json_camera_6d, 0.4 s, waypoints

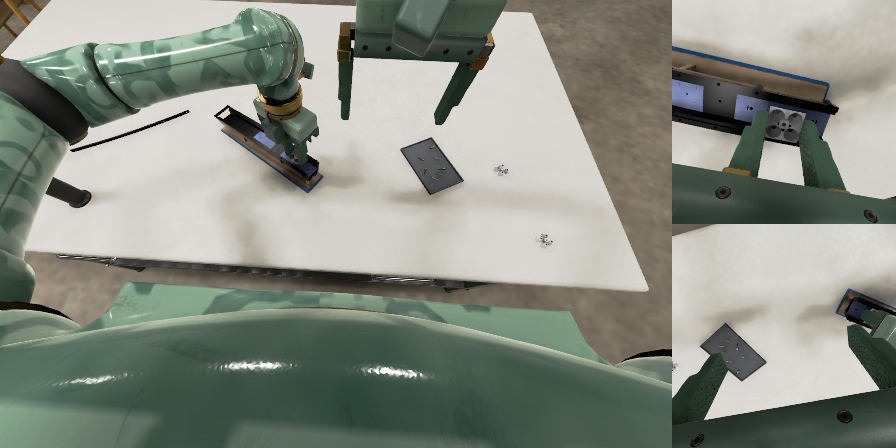R 73 -144 282, 0 37 93, -100 -6 2, 110. L -88 -155 492, 0 37 93, 79 58 -23, 30. Base. Camera 483, 0 -36 -93
{"right": {"position": [0.073, -0.144, 0.282], "rotation": [-0.067, 0.929, -0.364, -0.998, -0.063, 0.021], "gripper": 0.110}, "left": {"position": [-0.088, -0.155, 0.492], "rotation": [0.619, -0.731, 0.287, 0.786, 0.575, -0.228], "gripper": 0.030}, "base": [0.000, 0.000, 0.000]}

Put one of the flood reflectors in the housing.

{"right": {"position": [0.073, -0.144, 0.282], "rotation": [-0.066, 0.929, -0.365, -0.998, -0.062, 0.021], "gripper": 0.110}, "left": {"position": [-0.088, -0.150, 0.503], "rotation": [0.625, -0.725, 0.289, 0.780, 0.584, -0.223], "gripper": 0.026}, "base": [0.000, 0.000, 0.000]}
